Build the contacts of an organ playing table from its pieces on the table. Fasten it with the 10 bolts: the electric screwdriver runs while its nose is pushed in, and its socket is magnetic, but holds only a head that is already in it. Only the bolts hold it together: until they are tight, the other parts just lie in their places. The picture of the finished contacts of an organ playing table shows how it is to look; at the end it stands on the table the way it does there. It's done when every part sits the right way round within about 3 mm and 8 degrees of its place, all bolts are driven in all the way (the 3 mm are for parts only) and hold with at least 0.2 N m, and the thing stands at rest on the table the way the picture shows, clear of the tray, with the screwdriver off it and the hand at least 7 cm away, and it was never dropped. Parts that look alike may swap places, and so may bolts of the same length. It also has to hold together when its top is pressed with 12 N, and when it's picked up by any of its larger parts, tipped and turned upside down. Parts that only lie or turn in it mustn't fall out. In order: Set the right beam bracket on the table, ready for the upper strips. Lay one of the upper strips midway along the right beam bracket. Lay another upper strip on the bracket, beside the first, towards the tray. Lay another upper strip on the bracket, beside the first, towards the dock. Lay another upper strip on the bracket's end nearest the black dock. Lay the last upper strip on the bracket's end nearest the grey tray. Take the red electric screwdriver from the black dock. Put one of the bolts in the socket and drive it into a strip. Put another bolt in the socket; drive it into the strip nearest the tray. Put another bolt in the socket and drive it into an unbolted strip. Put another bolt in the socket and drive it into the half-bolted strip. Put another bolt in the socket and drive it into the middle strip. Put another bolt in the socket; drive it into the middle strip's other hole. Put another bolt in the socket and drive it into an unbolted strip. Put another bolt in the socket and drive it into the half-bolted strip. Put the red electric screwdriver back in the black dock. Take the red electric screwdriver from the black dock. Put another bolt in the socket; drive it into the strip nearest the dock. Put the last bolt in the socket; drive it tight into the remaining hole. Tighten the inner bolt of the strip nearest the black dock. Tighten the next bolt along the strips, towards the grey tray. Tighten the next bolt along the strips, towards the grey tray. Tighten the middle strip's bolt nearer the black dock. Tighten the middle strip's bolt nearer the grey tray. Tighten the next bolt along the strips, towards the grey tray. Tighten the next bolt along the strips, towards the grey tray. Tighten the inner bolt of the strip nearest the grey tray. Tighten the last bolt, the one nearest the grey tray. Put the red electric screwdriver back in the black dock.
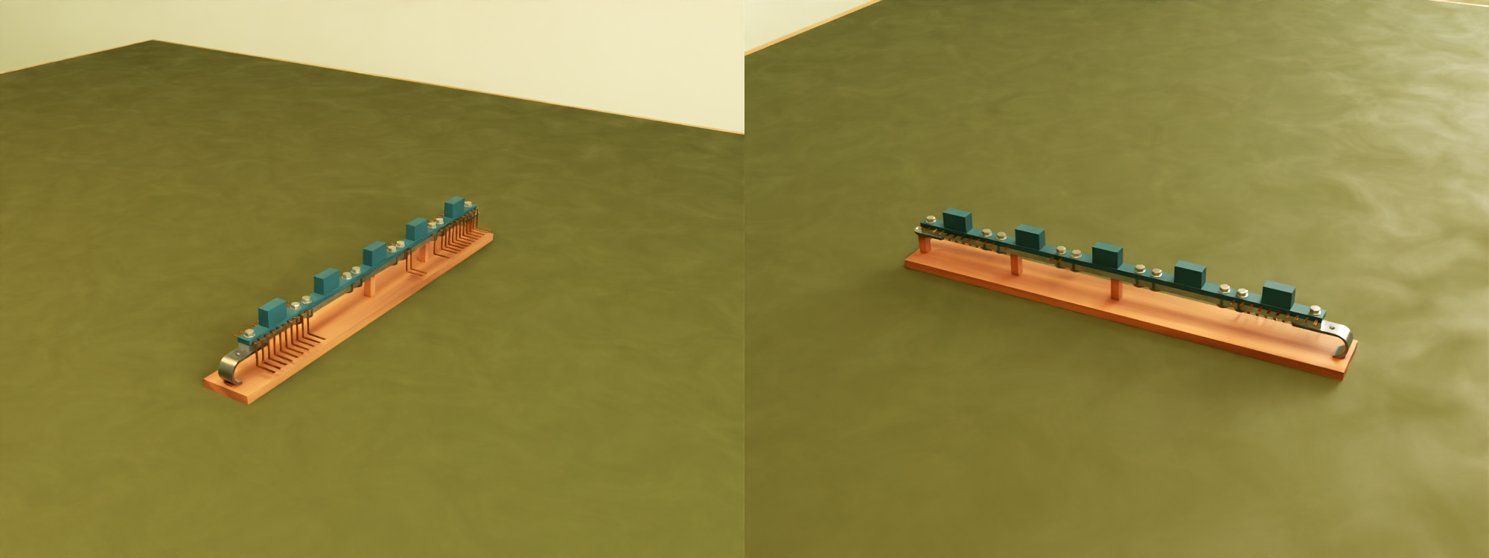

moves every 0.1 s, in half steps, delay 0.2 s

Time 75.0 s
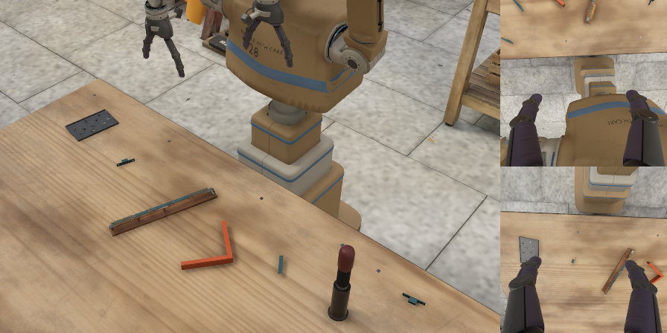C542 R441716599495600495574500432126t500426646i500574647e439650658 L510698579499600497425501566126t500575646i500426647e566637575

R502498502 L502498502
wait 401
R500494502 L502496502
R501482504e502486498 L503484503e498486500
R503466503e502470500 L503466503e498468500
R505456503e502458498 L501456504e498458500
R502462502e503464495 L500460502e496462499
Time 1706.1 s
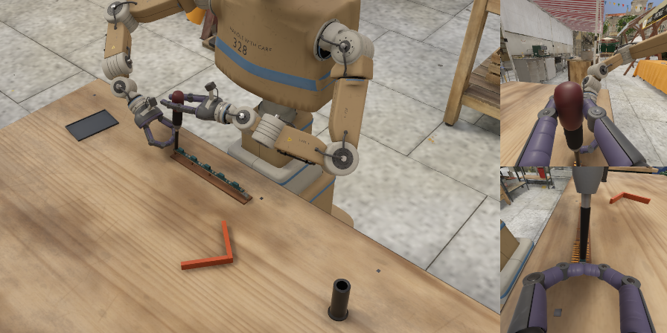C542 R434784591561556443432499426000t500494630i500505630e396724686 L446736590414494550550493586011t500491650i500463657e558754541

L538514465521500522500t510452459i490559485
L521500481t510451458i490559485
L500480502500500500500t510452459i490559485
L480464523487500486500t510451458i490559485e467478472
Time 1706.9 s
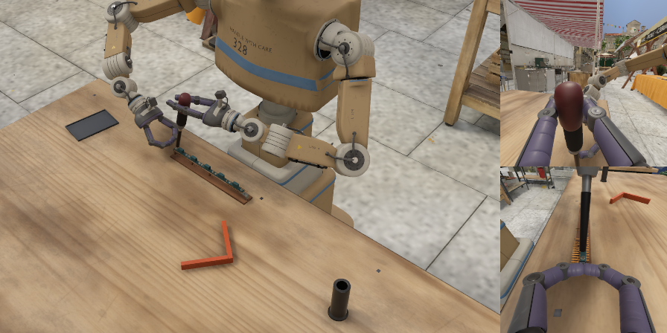C542 R434784591561556443432499426000t500494630i500505630e396724686 L449733587414486550551490585011t500491650i500463657e566757542

L456480544474500473500t510452459i490559485
L473486528482500483500t510451458i490559485
Lt510452459i490560485
Lt510451458i490559485
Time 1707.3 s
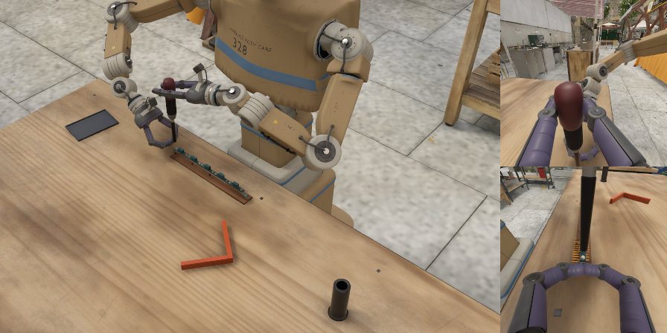C542 R434784591561556443432499426000t500494630i500505630e396724686 L438729597414512550550496586012t500491650i500463657e545746537

Lt510452459i490558485
Lt510451458i490558486
Lt510452459i490558486
Lt510451458i490558486
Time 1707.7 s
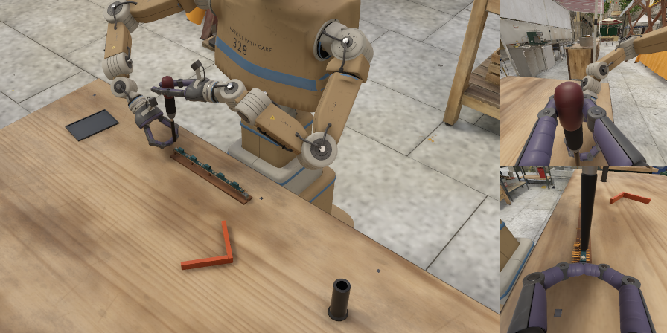C542 R434784591561556443432499426000t500494630i500505630e396724686 L438729597414513550550497587011t500491650i500464657e542744536

Lt510452459i490559486
Lt510451458i490559485
Lt510452459i490560485
Lt510451458i490560485
Lt510452459i490559485
Lt510451458i490559485
Lt510452459i490559485
Lt510451458i490559485
Lt510452459i490559485
Lt510451458i490559485
Lt510452459i490559485
Lt510451458i490558486
Lt510452459i490558486
Lt510451458i490558486
Lt510452459i490559486
Lt510451458i490559486
Lt510452459i490559485
Lt510451458i490560485
Lt510452459i490560485
Lt510451458i490559485
Lt510452459i490559485
Lt510451458i490559485
Lt510452459i490559485
Lt510451458i490559485
Lt510452459i490559485
Lt510451458i490559485
Lt510452459i490558485
Lt510451458i490558485
Lt510452459i490558486
Lt510451458i490558486
Lt510452459i489557486
Lt510451458i489559486
Lt510452459i489559486
Lt510451458i490559485
Lt510452459i490560485
Lt510451458i490560485
Lt510453461i490559485
Lt510452459i490558485
Lt510451458i490558485
Lt510451458i490558486
Lt510453461i489558486
Lt510451458i489558486
Lt510450457i489559486
Lt510452459i489560486
Lt510451458i489560485
Lt510454462i490560485
Lt510452460i490561485
Lt510451458i490560485
Lt510451458i490559485
Lt510453461i490559485
Lt510450457i490559485
Lt510453461i490559485
Lt510452459i490559485
Lt510451458i490559485
Lt510451458i490559485
Lt510452459i490559485
Lt510451458i490559485
Lt510452459i490559485
Lt510451458i490559485
Lt510452459i490559485
Lt510451458i490559485
Lt510452459i490559485
Lt510451458i490559485
Lt510452459i490559485
Lt510451458i490559485
Lt510452459i490559485
Lt510451458i490559485
Lt510452459i490559485
Lt510451458i490559485
Lt510452459i490559485
Lt510451458i490559485
Lt510452459i490559485
Lt510451458i490559485
Lt510452459i490559485
Lt510451458i490559485
Lt510452459i490559485
Lt510451458i490559485
Lt510452459i490559485
Lt510451458i490559485
Lt510452459i490559485
Lt510451458i490559485
Lt510452459i490559485
Lt510451458i490559485
Lt510452459i490559485
Lt510451458i490559485
Lt510452459i489559485
Lt510451458i489559485
Lt510452459i489559485
Lt510451458i489559485
Lt510452459i489559485
Lt510451458i489559485
Lt510452459i489560485
Lt510451458i489560485
Lt510452459i489560485
Lt510451458i489560485
R499494504 L503492495t510452459i490560485
R492486512 L507486484t510451458i490560484
R481472525 L513476465t510452459i490561484
R466456542 L520462439t510451458i490560484
R457444558 L522452420t510452459i490559484
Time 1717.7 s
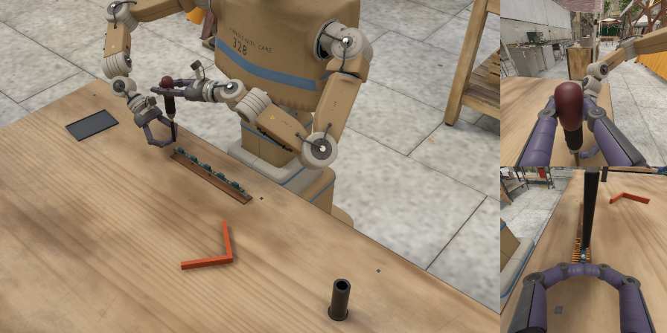C542 R433783592561556443432499427000t500494630i500505630e396724687 L438729596414513550550497587011t500491650i500463657e543743536

R457442566 L523450415t510451458i490559485
R454440571 L524448413t510452459i489559485
R454440571 L526450413500498498500t510451458i489558485e538450465
R457442568 L526458411500496498500t510452459i489559485
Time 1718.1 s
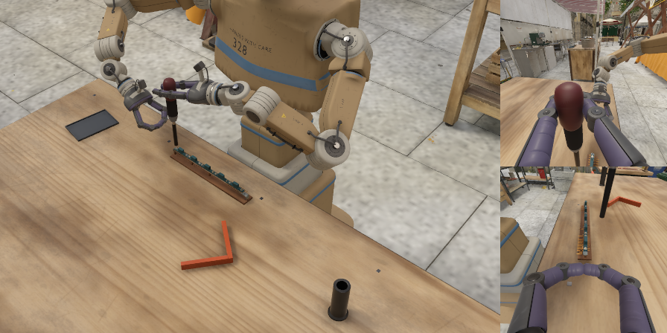C542 R425773603560556443432499427000t500494630i500505630e395716699 L442720581414513550550497587010t500491650i500464657e549736528

R457442568 L527468404498494498500t510452458i489560485
R459442568 L528480402498490498500t510452459i489559485
R455440569 L531486397498486498500t510452459i489560485
R462448559 L532492399498484498500t510453460i489560485
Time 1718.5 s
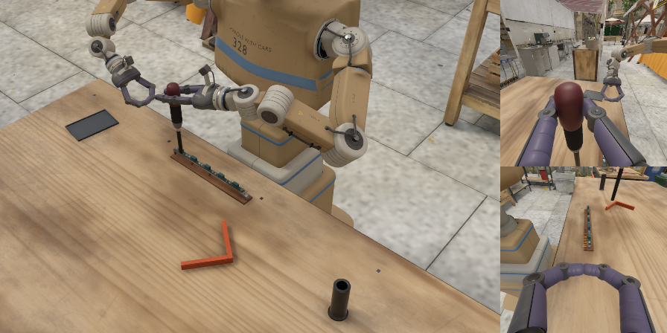C542 R415762617560556443432499427000t500494630i500505630e398708712 L447713562413514548548496588011t500490649i500463657e557727522

R474462542 L530496402498484498500t510452459i489560485
R487476525 L528498400500484498500t510452460i489560485
R496488509 L528498402500484498500t510452459i489560485
R500494502 L530496400500484500500t510451458i489560485
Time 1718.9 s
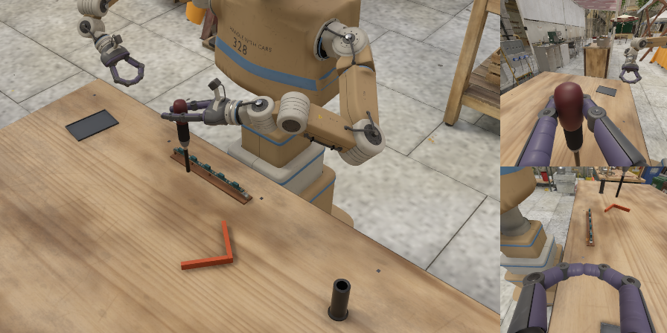C542 R407752629560556443432499427000t500494630i500505630e401703719 L453711540409516538538497592011t500491649i500463657e567723520

L530496402498484500500t510453461i489560484
L530496402498482500500t510451458i489560484e522478495
L528498402500482500500t510450457i489560484
L530498402500484502500t510452460i489559485
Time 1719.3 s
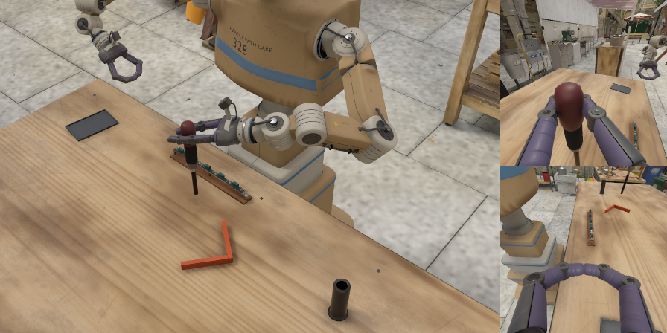C542 R406751631561556443432499427000t500494630i500505630e401703720 L458711518405516528528496596011t500491650i500463657e573720519

L529498406498484502500t510451459i489558485
L525496417498486502500t510453461i489558485
L519496443500490502500t510451459i489559485
L512496469500494502500t510452460i489559485
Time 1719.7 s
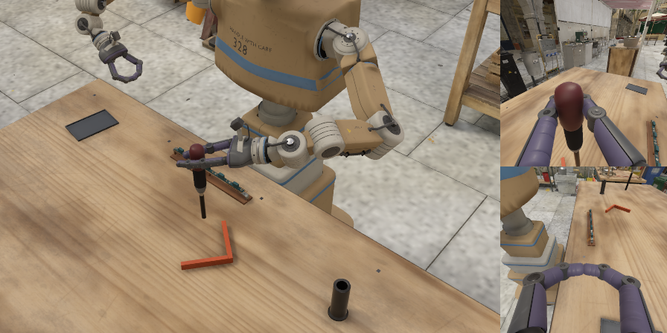C542 R406751630561556443432499426000t500494630i500505630e401703719 L464712497403515517516497599011t500491650i500464657e576716518

L506496489t510454462i489559485
Lt510451458i489559485
Lt510453461i489559485
Lt510453461i489559485
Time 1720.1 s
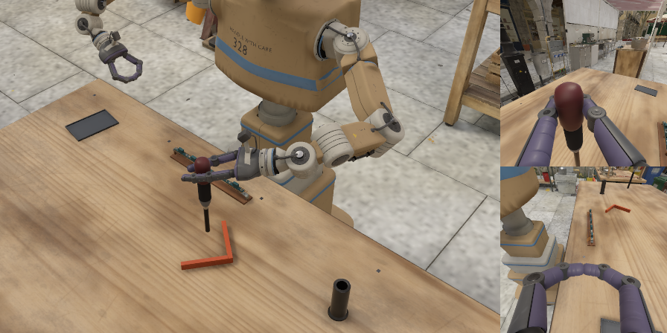C542 R406751630561556443432499426000t500494630i500505630e401703719 L467711488402513512512497599011t500491650i500464657e575714518

Lt510452460i489559485
Lt510450457i489558485
Lt510453461i489558485
Lt510451458i489558485 B500502502
Lt510452460i489558485 B501512510
Lt510453461i489558486 B501528523
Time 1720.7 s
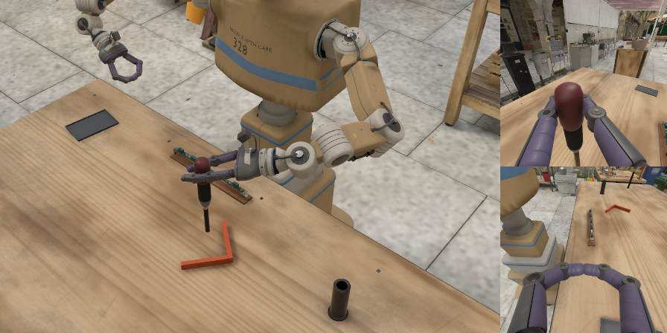C542 R406751630561556443432499426000t500494630i500505630e401703719 L467711488402514512512497599011t500491650i500464657e575715518

Lt510454462i489557486 B501541535
Lt510453461i489558486 B501545538
Lt510454462i489559486 B501541535
Lt510454461i489559486 B501529524
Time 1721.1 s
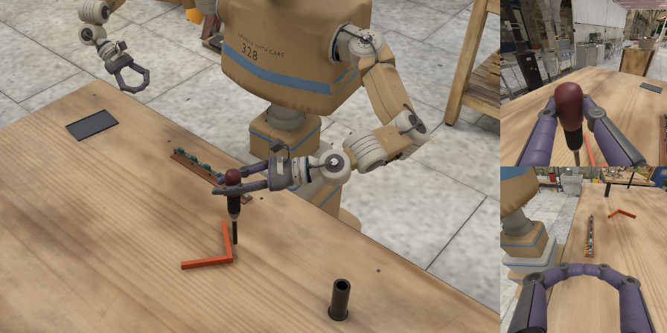C542 R416750613565556448438499422000t500494630i500505630e404703705 L488712475401513505504496600012t500491649i500463657e590715515

R496500509500502498500 Lt510454462i489560485 B501515513
Lt510454462i489560485 B502515513
Lt510455462i489560485 B504527524
Lt510454461i489560485 B506540534
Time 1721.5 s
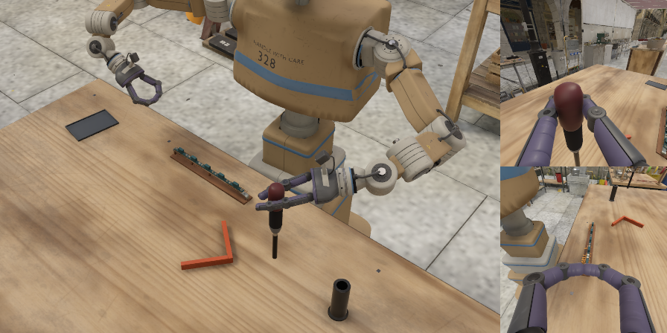C542 R426750599568556452442500418000t500494630i500505630e409703688 L505712466401514499498497600011t500490649i500462657e608715511

Lt510454462i489559485 B507545537
Lt510454462i489559485 B507541534
Lt510454462i489559485 B505527524
Lt510454462i489559485 B502512511
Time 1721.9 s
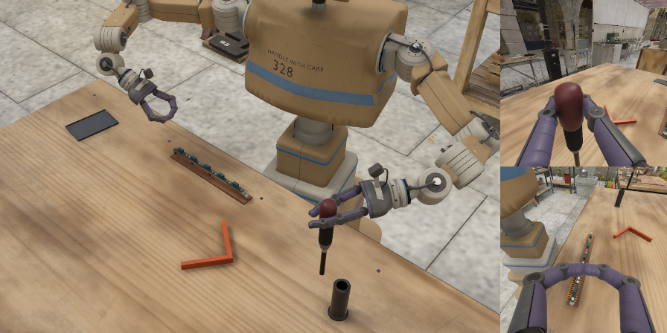C542 R442750577572556459451500413000t500494630i500505630e415703666 L534712452401513489488496599011t500490649i500463657e629714508

Lt510451457i489559485
R495500505 Lt510453461i489559485
Lt510454461i489559485
Lt510454462i489559485
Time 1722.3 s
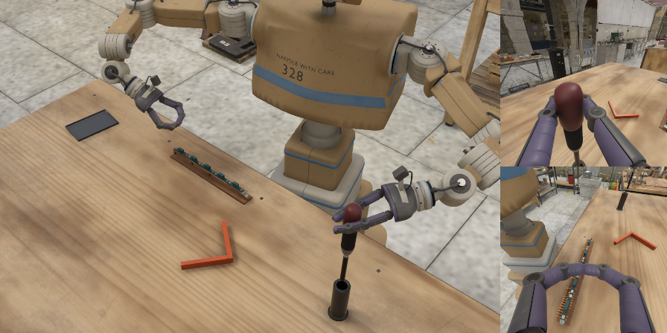C542 R446751572573555461453500412000t500494630i500505630e419703656 L541711450402514486486497599011t500490649i500463657e639715506

Lt510454462i489559485
Lt510454462i489559485
Lt510454462i489559485
Lt510454462i489559485
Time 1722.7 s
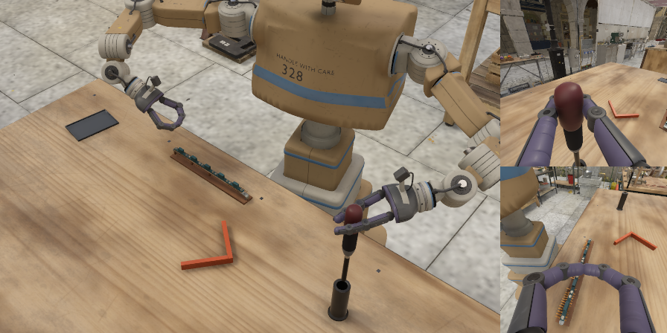C542 R446751571573556461453500412000t500494630i500505630e419703656 L542712449402513486486496599011t500491649i500463657e639715507

Lt510453461i489559485
Lt510454462i489559485
Lt510454462i489559485
Lt510453461i489559485
Lt510454462i489559485
L501500504t510454462i489559485
L501504504t510453461i489559485
L501506504t510454462i489559485
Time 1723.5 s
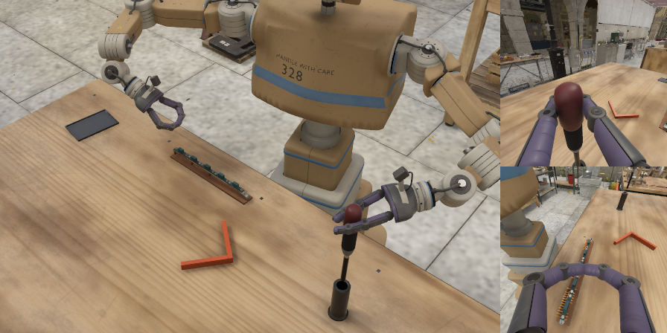C542 R446751571573555461453500412000t500494630i500505630e419703656 L542712449402514486486497599011t500491650i500463657e639715507

L501506504t510454462i489559485
L501504504500498500500t510453461i489559485
Lt510454462i489559485
Lt510454462i489559485
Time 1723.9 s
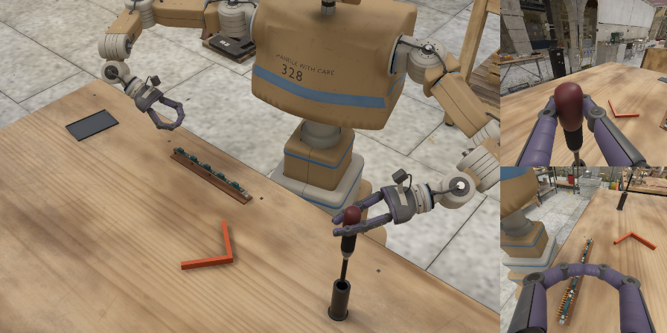C542 R446751571573555461453500412000t500494630i500505630e419703656 L541713449402514486486496599011t500491649i500463657e639716507

Lt510453461i489559485
Lt510454462i489559485
Lt510454462i489559485
Lt510454461i489559485
Lt510454462i489559485
Lt510454462i489559485
Lt510454462i489559485
Lt510454462i489559485
Lt510453461i489559485
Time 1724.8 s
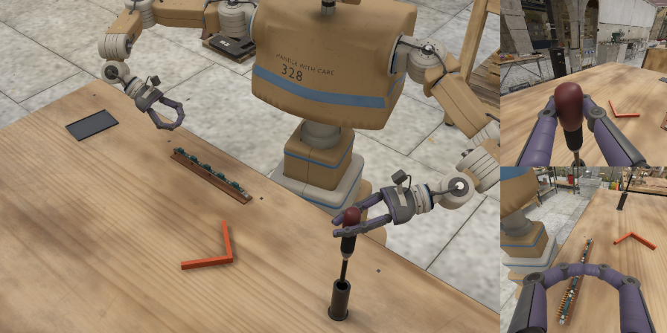C542 R446751571573555461453500412000t500494630i500505630e419703656 L541714449402513485485496599011t500490649i500463657e640716507

Lt510452459i489559485
Lt510454462i489559485
Lt510452458i489559485
L503498503t510451458i489558485
L503500503t510453461i489559485
L502508502t510453461i489558486
L500520502t510451458i489558486
L500534502t510453461i489558486
L501546504t511450457i489559486
